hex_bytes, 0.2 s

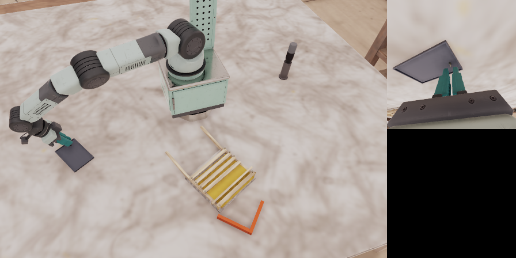R -531 973 707, 36 90 22, -52 0 85, 11. Camera 1010, 0 78 62, 100 0 0

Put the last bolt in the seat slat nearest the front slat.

8197FA82D800800800E2F
